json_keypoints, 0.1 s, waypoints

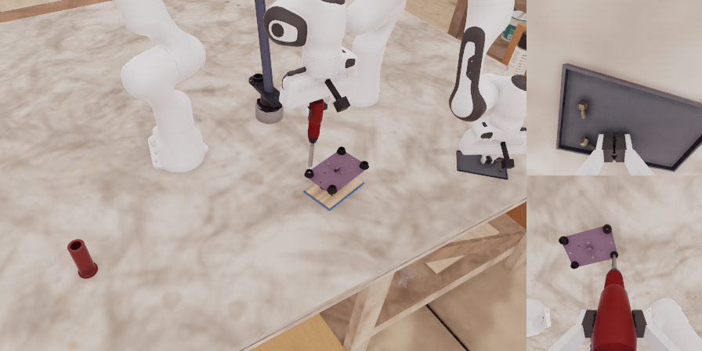R 385 -86 1065, 0 0 -100, 0 -100 0, 37. L 554 480 776, 0 1 -100, -47 -88 -1, 3. Camera 1107 -635 1705, -63 34 -70, 48 88 0
{"right": {"points": [385.1, -85.0, 1184.9, 385.1, -57.0, 1064.8, 385.2, -114.1, 1065.0]}, "left": {"points": [554.2, 479.4, 896.3, 549.1, 470.5, 776.2, 559.8, 490.4, 776.4]}}

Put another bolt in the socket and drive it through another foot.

{"right": {"points": [384.1, -86.3, 1185.2, 385.6, -62.2, 1065.3, 385.2, -109.4, 1065.1]}, "left": {"points": [553.9, 479.8, 896.3, 549.6, 471.4, 776.3, 559.1, 489.2, 776.4]}}
